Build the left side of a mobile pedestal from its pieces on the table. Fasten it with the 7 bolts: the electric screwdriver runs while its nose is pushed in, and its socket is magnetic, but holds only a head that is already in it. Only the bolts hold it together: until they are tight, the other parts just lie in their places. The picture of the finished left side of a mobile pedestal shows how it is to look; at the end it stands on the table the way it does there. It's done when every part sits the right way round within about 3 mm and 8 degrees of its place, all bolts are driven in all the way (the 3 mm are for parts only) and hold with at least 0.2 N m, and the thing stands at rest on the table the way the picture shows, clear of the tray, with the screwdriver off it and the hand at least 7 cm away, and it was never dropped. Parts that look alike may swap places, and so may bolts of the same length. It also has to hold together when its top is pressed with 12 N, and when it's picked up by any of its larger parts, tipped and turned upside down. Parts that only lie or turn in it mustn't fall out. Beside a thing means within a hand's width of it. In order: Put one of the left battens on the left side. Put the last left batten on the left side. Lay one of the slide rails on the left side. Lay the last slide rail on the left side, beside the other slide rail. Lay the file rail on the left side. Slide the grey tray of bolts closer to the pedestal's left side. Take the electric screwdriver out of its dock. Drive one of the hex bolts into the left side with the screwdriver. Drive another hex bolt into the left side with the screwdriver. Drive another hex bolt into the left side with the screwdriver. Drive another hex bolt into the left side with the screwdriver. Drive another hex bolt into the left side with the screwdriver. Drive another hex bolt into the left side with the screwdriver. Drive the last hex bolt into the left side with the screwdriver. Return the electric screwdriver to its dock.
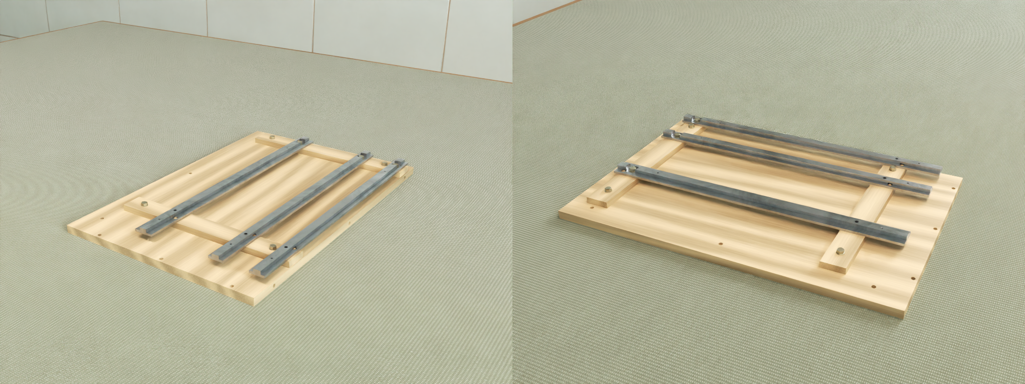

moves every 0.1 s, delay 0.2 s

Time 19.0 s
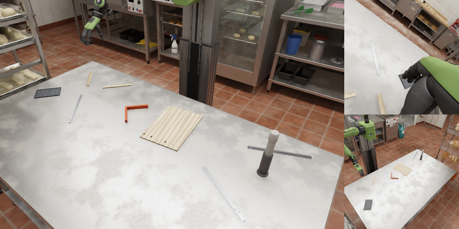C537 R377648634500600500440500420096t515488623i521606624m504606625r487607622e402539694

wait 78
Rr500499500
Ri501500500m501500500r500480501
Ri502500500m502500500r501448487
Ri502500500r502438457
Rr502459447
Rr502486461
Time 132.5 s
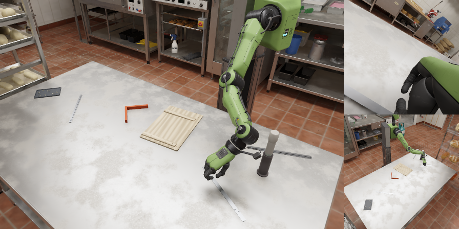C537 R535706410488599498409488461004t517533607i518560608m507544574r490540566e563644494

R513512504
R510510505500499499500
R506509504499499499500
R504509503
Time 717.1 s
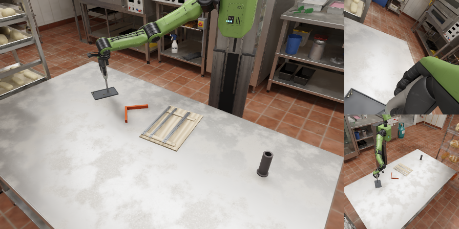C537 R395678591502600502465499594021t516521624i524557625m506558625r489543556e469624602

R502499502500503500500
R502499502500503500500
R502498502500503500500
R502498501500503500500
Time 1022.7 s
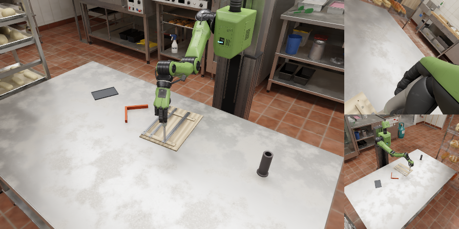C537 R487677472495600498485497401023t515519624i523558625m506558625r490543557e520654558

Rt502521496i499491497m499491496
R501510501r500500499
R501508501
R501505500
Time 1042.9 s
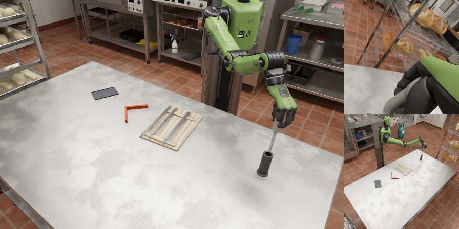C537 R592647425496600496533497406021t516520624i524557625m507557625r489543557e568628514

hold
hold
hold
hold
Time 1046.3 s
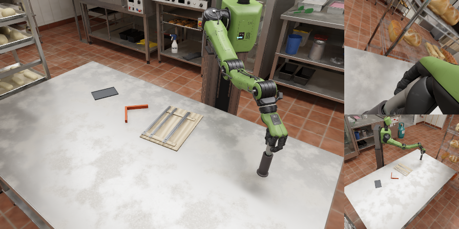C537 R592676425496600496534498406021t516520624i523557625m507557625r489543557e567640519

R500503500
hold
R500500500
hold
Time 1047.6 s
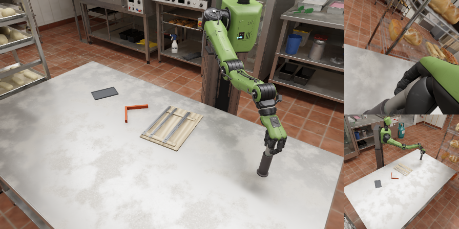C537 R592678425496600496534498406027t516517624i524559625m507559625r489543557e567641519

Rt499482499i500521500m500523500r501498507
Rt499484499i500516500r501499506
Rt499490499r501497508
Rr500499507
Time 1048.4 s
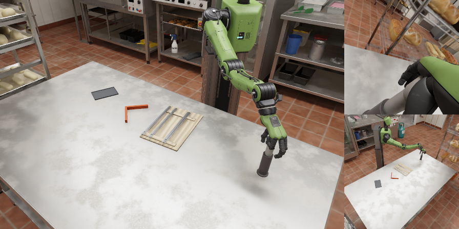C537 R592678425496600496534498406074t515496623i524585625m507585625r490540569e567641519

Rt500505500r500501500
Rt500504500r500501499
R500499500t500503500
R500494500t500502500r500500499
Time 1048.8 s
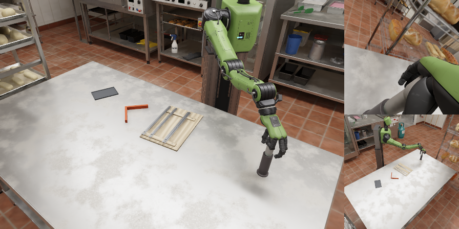C537 R592678425496600496534498406069t515501624i524585625m507585625r490541570e567641519

R500487500t500502500
R501479500t500501500r500499497
R501474501t500502500
R500468500t500504500
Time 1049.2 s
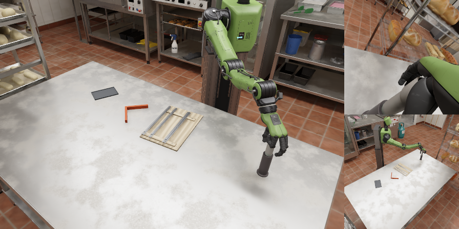C537 R592673425496600496534498406067t515503624i524585625m507585625r490540569e567640518

R499465500t500505500r500500499
R500464499
R500469499
R500475500
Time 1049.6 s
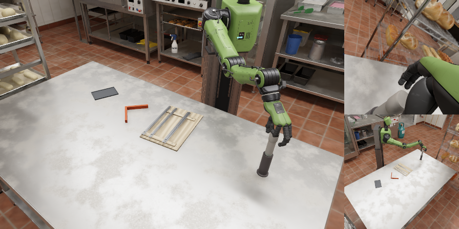C537 R592659425496600496534498406062t515508624i524585625m507585625r490540566e568634516

R500484501
hold
R501498500
hold
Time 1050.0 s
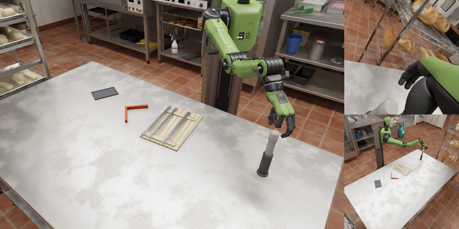C537 R592652425495600496534498406062t515508624i524585625m507585625r490540566e568630515

hold
hold
hold
hold
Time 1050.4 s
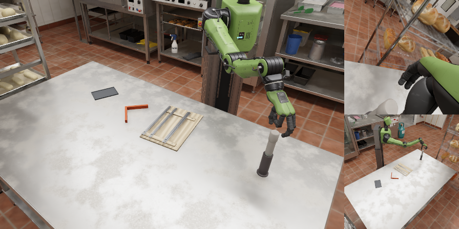C537 R592652425495600496534498406062t515508624i524585625m507585625r490540566e568630515

hold
hold
hold
hold
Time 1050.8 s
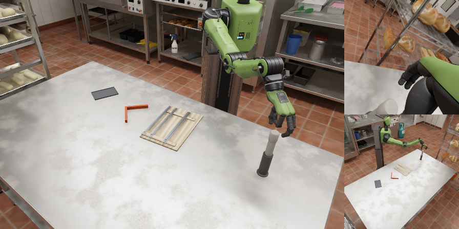C537 R592652425495600496534498406062t515508624i524585625m507585625r490540566e568630515

hold
hold
hold
hold
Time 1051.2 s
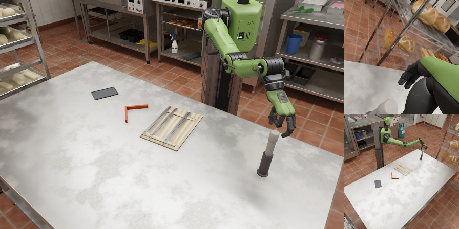C537 R592652425495600496534498406062t515508624i524585625m507585625r490540566e568630515

done
